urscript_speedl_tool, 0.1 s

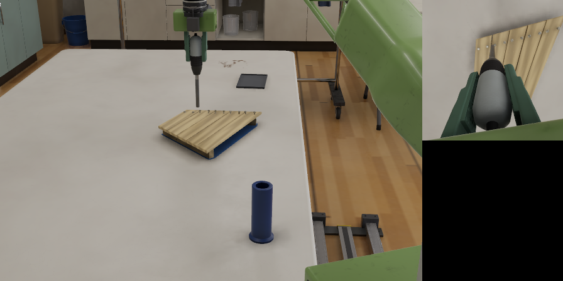R -48 437 1577, 0 100 0, 99 0 -13, 32. Base. Camera 1381, -1 39 92, 100 2 0

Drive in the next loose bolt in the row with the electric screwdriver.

speedl(in_tool([0.000, 0.011, 0.018, 0.00, 0.00, 0.00]), a=5)
rq_move(199)
set_base([0.000, 0.000, 0.00])
